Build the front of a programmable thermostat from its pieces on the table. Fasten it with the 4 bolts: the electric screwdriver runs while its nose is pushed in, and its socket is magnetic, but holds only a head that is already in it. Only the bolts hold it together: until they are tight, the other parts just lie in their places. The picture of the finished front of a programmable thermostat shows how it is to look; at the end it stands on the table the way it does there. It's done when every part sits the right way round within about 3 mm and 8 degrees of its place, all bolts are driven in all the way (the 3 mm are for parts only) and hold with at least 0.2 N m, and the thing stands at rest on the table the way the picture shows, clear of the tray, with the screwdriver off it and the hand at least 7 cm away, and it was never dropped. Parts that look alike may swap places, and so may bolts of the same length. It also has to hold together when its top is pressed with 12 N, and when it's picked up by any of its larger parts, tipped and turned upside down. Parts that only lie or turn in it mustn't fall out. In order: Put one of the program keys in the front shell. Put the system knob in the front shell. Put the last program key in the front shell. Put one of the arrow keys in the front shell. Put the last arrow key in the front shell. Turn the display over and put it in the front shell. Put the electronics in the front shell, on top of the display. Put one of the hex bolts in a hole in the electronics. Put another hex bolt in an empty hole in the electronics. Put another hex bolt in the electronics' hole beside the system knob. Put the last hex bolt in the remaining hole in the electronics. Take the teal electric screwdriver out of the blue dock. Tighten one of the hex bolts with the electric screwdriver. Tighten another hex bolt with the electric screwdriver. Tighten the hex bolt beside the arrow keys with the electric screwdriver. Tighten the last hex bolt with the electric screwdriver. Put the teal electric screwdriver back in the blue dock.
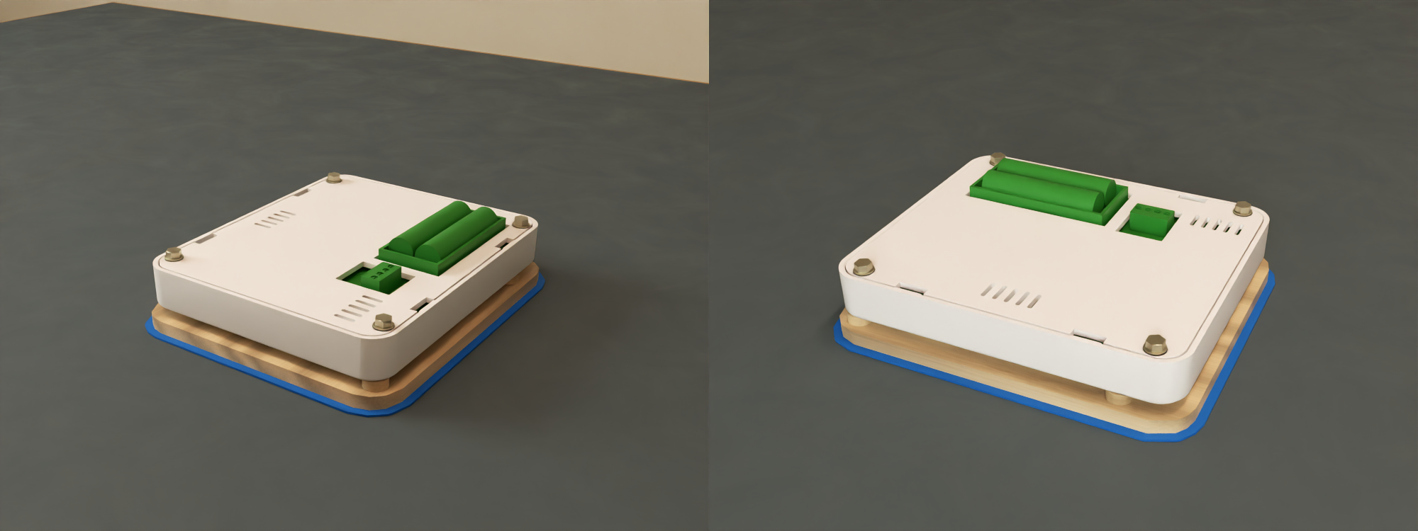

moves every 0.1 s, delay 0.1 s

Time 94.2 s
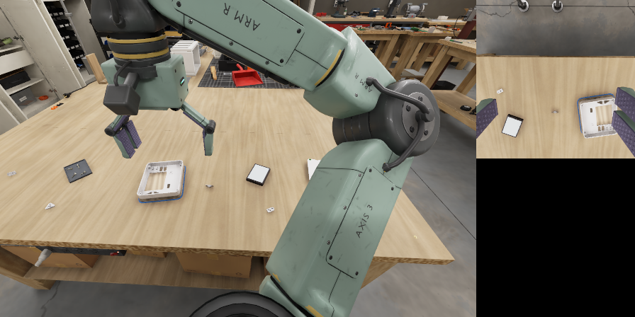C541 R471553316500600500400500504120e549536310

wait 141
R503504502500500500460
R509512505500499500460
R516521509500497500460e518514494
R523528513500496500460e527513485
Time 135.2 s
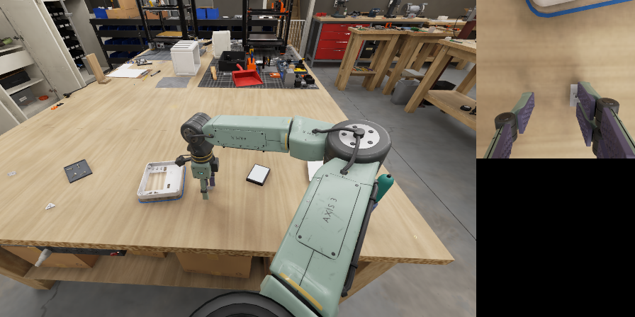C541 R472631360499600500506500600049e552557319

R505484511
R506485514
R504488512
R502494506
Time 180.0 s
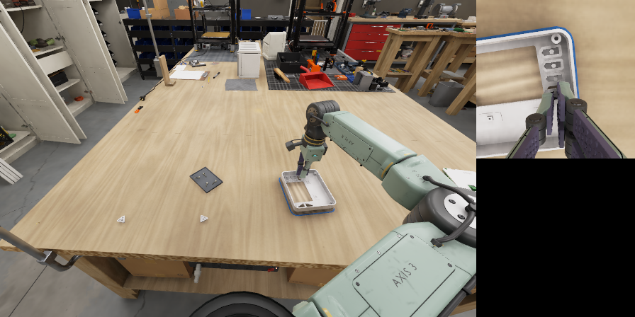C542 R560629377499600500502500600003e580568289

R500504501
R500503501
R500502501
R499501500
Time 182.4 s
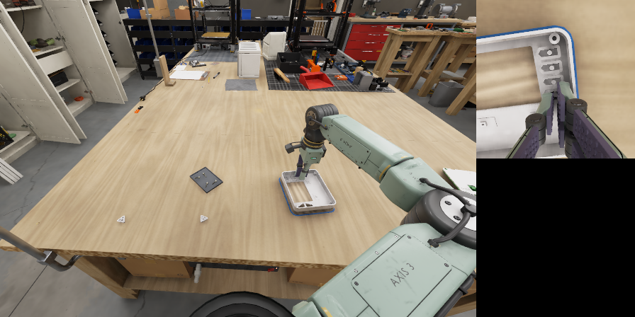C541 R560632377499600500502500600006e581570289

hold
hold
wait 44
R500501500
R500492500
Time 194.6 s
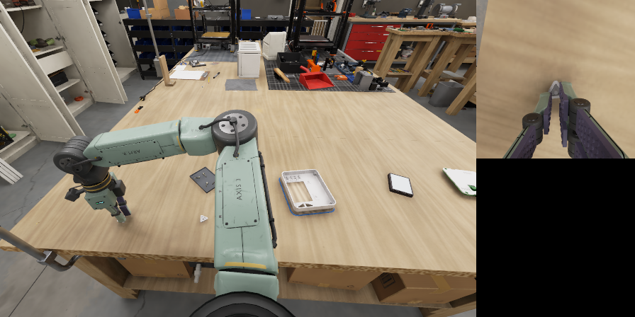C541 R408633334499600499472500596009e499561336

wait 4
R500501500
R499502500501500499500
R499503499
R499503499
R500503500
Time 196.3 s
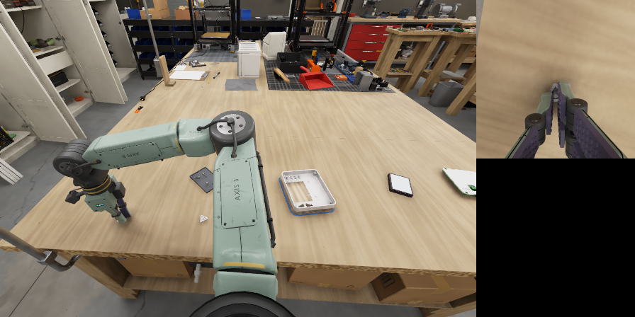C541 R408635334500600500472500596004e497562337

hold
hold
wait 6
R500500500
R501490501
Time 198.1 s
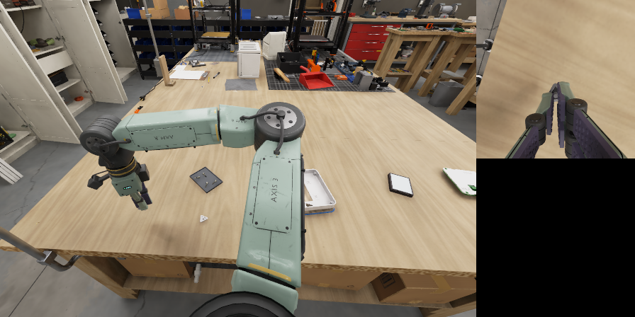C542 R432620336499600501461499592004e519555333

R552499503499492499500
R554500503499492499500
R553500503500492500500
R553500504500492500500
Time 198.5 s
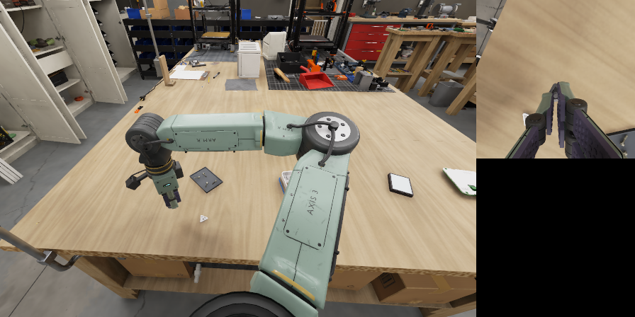C542 R454620338499600500450499587004e541556325

R552499504499492499500
R552499505499492499500
R553498505500492499500
R552498504500492499500
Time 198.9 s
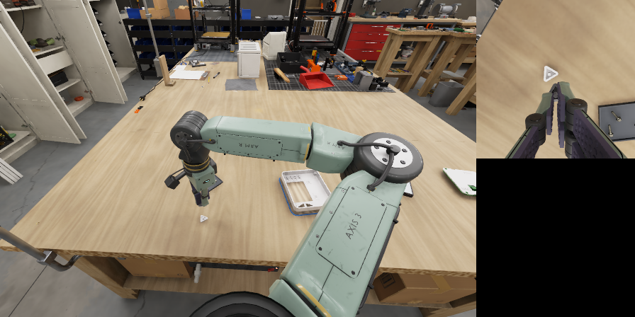C542 R476619340499600500440499580004e561559313

R550499503500492499500
R551500503500492499500
R552500503500492500500
R554500504500492500500
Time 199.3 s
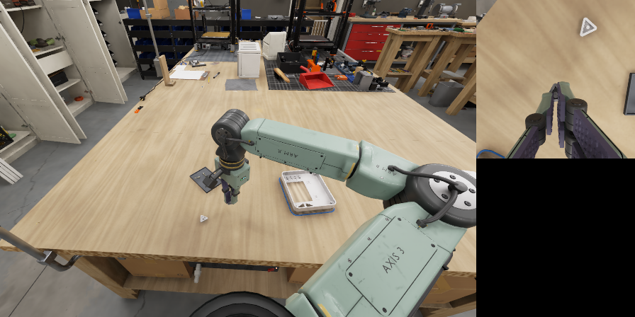C542 R498619341499600501431499572004e575563297

R553500504500492499500
R552499505500492499500
R553499505500492499500
R552500506500492499500
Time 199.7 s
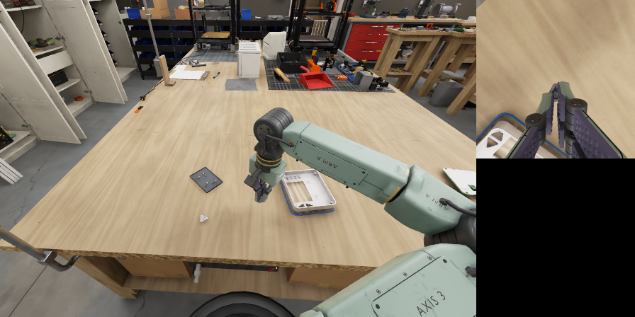C541 R521619343499600501423498563004e584568280

R554500506500492499500
R553500506500492499500
R552500505500492499500
R549502504500492499500
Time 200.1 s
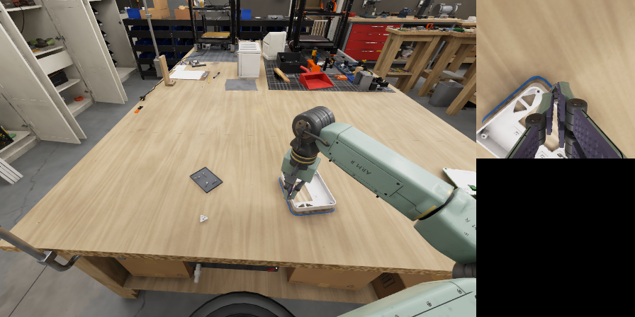C541 R543619346499600501416499554004e588571269

R542506503500493500500
R526513502500496500500
R514516502500498499500
R504511501
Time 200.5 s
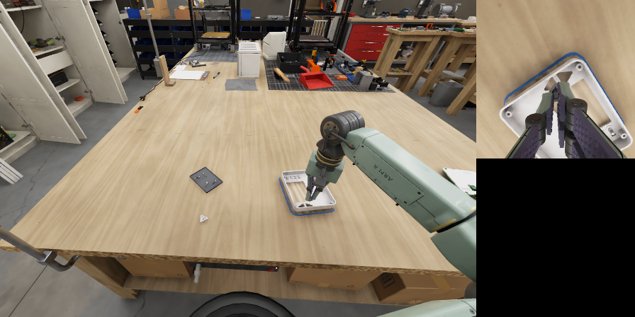C541 R558622347498600501412498547004e590574262

hold
hold
hold
R500500500
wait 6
R500502500
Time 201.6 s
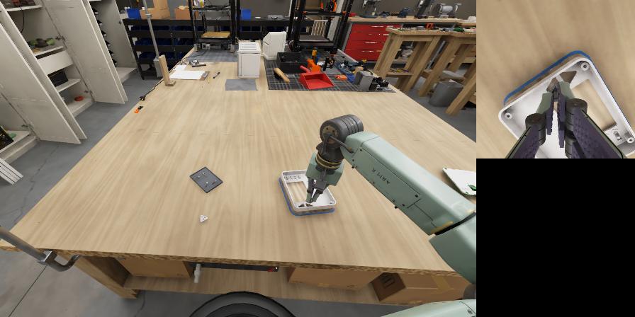C542 R559624347499600501411499546004e590575262

R500504500
R500505500
R501505500
R501505500
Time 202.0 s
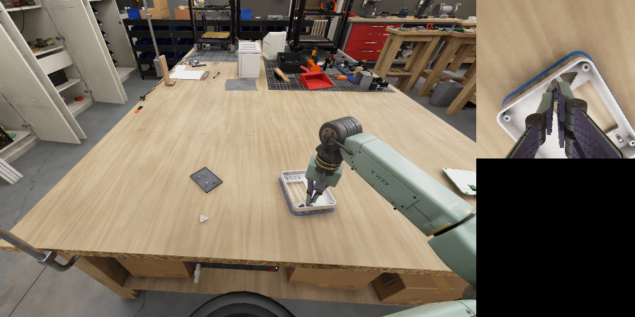C542 R559626347499600501411499546004e590576262

R501505500
R500506501
R500506501
R500505500
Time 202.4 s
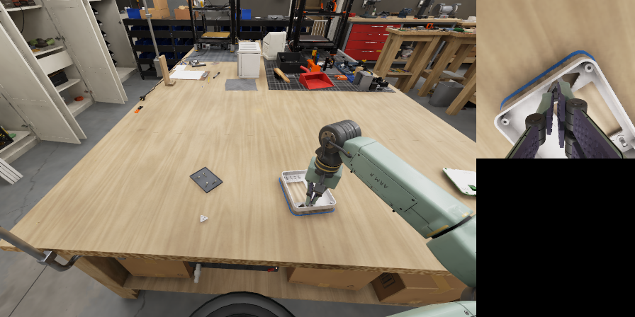C541 R559628347499600501411499546004e590577262

R500504499
R500503499
R500504499
R500504499
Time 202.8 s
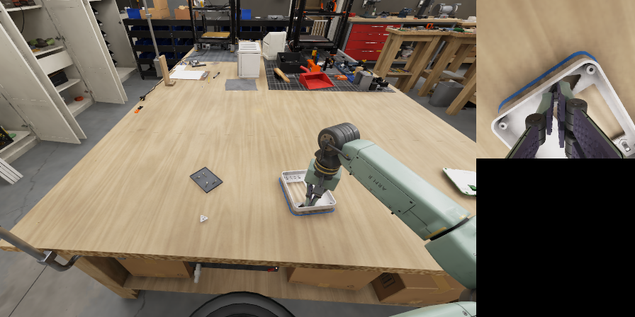C542 R560630347499600501411499546004e590578262

R500503500
hold
R499500500
R500500499
hold
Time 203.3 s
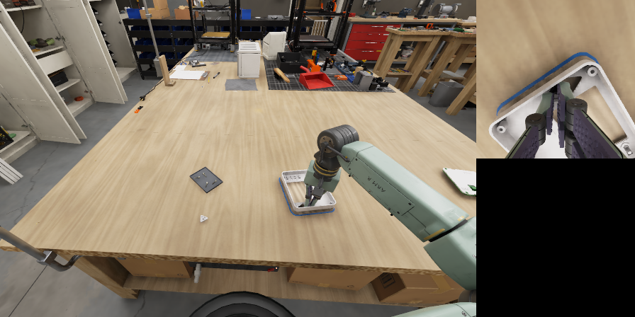C542 R559631347499600501411499546004e590578261

R501500500500501500500
R500501501
R500502500
hold
R500502500
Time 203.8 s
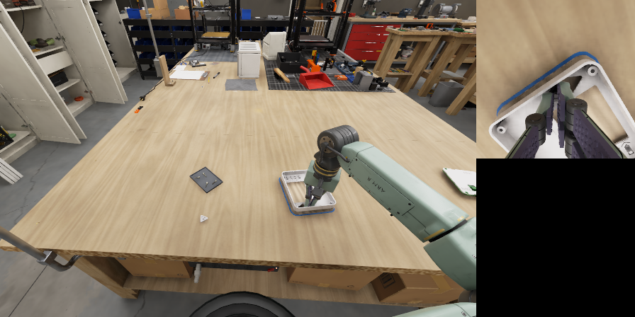C542 R560631347499600501412499547004e590578261

hold
R500502500
R499502500
hold
hold
R500502500
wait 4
R500502500500500500503
hold
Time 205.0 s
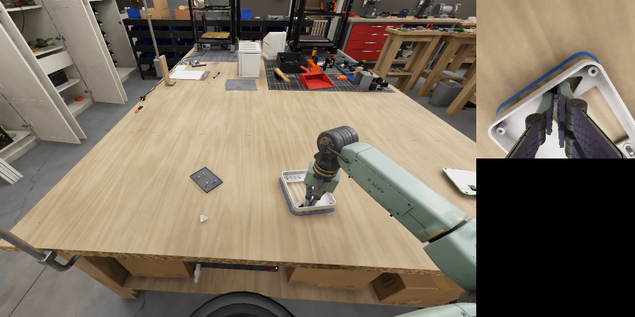C541 R560632347499600501412499547004e590579261

hold
R499503500
hold
hold
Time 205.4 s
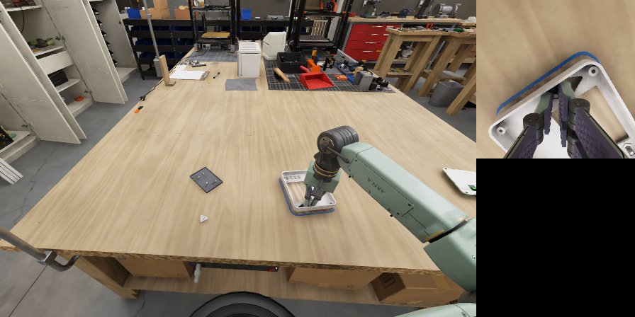C541 R560632347499600501412499547007e590579261

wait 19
R500502500
R499494500
R498482500500500500540e499494502
R489473499500503500540
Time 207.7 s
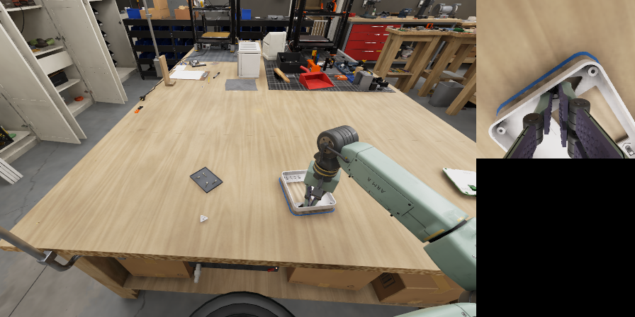C542 R559631347499600501412499547008e590578261

R476473496499507500540
R464481495500510500537
R455492494500513500500
R451498494500514501500
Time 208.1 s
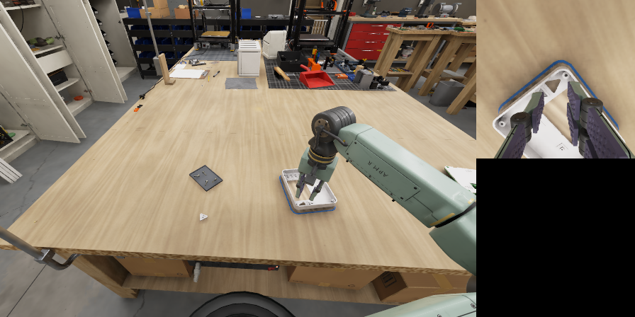C541 R551618346500600501416499555031e589570264

R449500493499514501500
R450501494499514501500e494495526
R451502495500514500500
R450502495500515500500
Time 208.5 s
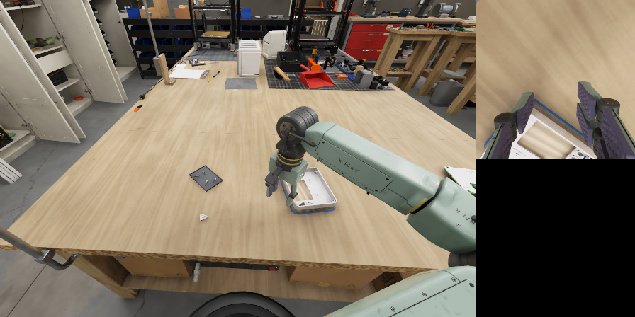C541 R529619343500600500429500571050e587568273

R450503495500515501500
R450501495500514501500
R451501494500514501500
R451500495500514501500
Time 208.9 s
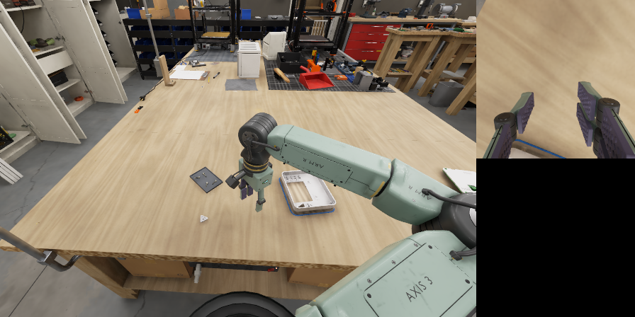C542 R508621341500600500446500584050e581566287

R449500495500515501500
R452500495500514501500
R453500494500514501500
R462501495500511501500
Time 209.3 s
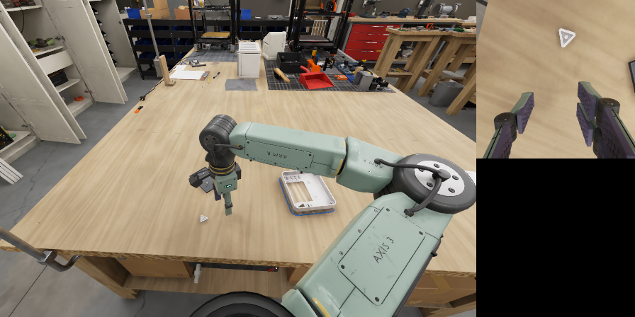C542 R487621338500600500465500594050e570561303

R470501495500508501500
R484500497500505501500
hold
hold
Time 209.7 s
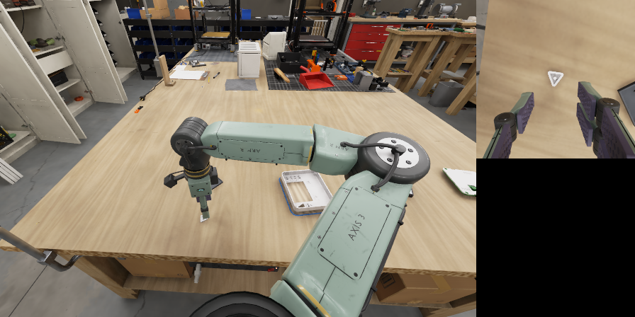C542 R474621336500600500477500597050e561558311

R500500500
hold
hold
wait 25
R500501500500497500460
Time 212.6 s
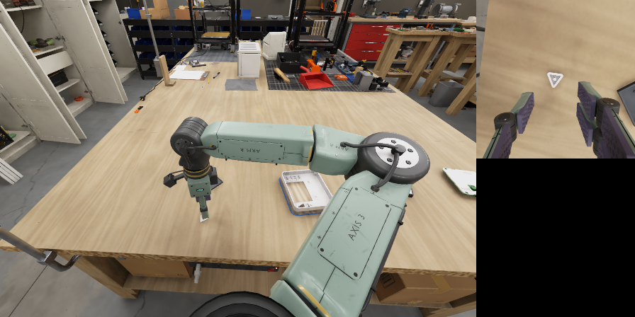C542 R474621336499600500478500597050e561558311

R500502499500490500460
R499503499500481499460
R499504499500473499500
R499504499500467500500
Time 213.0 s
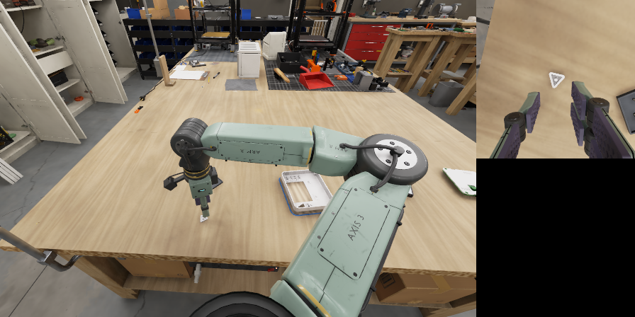C541 R474622336500600500464500593031e561560312

R499504499500464500500
R499504498500465500500
R499505498500464500500
R499505498500464500500
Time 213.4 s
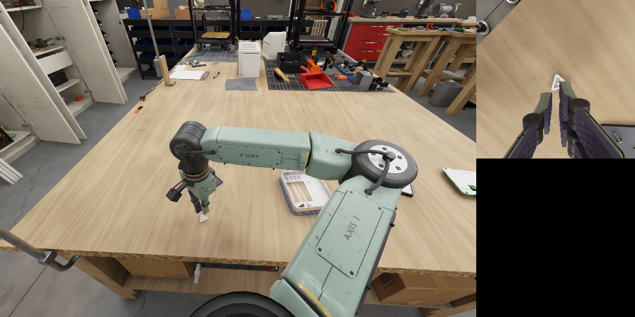C541 R473624335499600500423500564008e561564313

R499504498500464500500
R499504498500464500500
R499504499500464500500
R499505499500464500500
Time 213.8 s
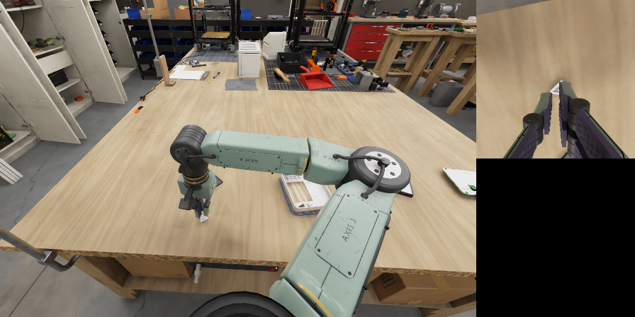C541 R473626334499600500401499516008e562569314

R499505499500465500500
R499505498500465500500
R500506499500469500500e499511502
R500508500500477500500
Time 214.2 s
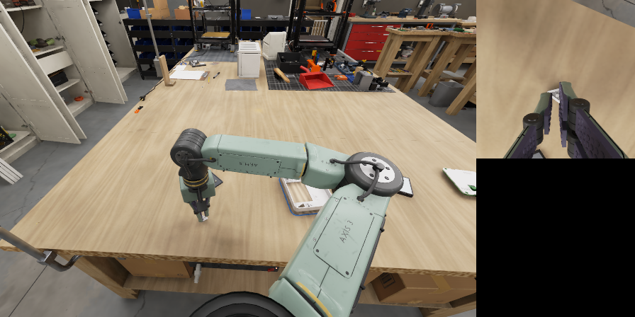C542 R473628334499600500407499464008e561572315

R500512500500487500500
R500513500501494499500
hold
R500501499500500500500
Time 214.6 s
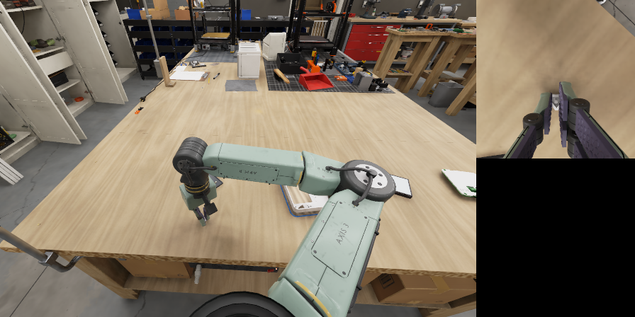C542 R473634334500600500417500444008e561578315

hold
R500500500
hold
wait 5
R499502500
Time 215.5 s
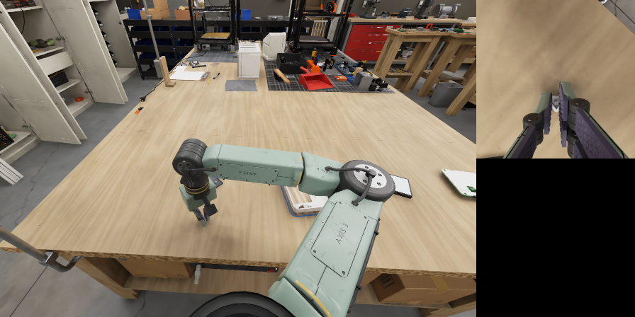C541 R473634334500600500417500444008e561578315

R499504500
R500504500
R500503500
R500502500
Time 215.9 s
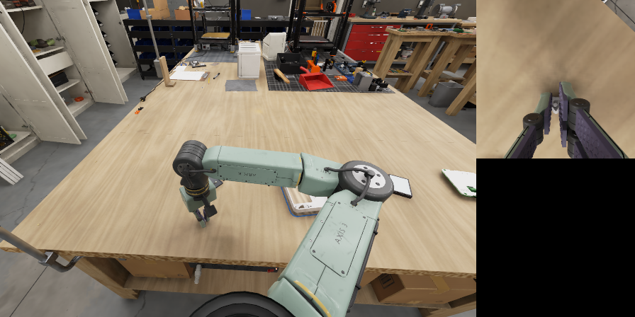C542 R473636334500600500417500444008e561578315

R500502500
R500502500
R500503500500500500495
hold
hold
